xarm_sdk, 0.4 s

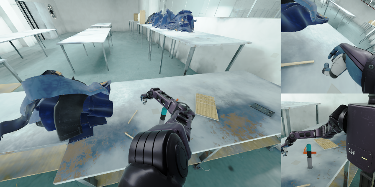R 263 -653 121, 16 14 -98, 69 -72 1, 8, tips 14 25 90, 14 55 92, 5 36 62, -8 34 56, -18 33 50. Base. Head -70 39. Camera 78 -85 710, 26 -73 -63, -94 -33 0
arm.set_servo_cartesian([262.9, -653.4, 120.7, 179.6, -12.5, 43.9])
arm.set_gripper_position(83)
arm.move_thumb(14.3, 25.0, 90.3)
arm.move_index(14.5, 54.6, 91.7)
arm.move_middle(5.4, 36.4, 62.1)
arm.move_ring(-8.2, 33.6, 55.6)
arm.move_little(-18.2, 33.2, 49.9)
base.move(0.0, 0.0, 0.0)
head.move(-70.5, 39.1)

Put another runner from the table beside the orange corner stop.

arm.set_servo_cartesian([290.2, -613.8, 93.8, 179.9, -13.0, 61.2])
arm.set_gripper_position(85)
arm.move_thumb(14.2, 24.9, 90.3)
arm.move_index(14.1, 54.6, 91.6)
arm.move_middle(5.4, 36.6, 61.7)
arm.move_ring(-8.2, 33.6, 55.7)
arm.move_little(-18.1, 33.3, 49.3)
base.move(-0.1, 0.0, 0.0)
head.move(-70.4, 39.1)
